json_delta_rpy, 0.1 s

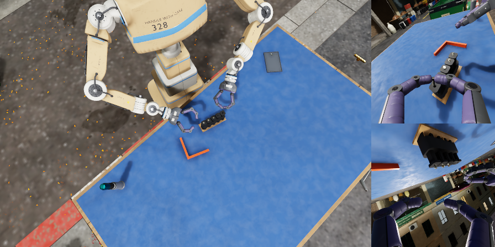R 527 -108 160, 65 69 -31, -56 71 42, 40, tips 0 -29 130, 0 28 131. L 517 55 138, 62 -62 -48, -78 -57 -27, 2, tips 0 10 130, 0 -9 130. Base. Camera 773 -246 1136, -27 9 -96, 47 88 -5

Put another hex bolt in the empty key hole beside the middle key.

{"right": {"grip": 0.31}, "left": {"position": {"x": 2.3, "y": -8.1, "z": -3.2}, "rotation": {"roll": -3.3, "pitch": -3.4, "yaw": 0.2}, "grip": 0.00}}
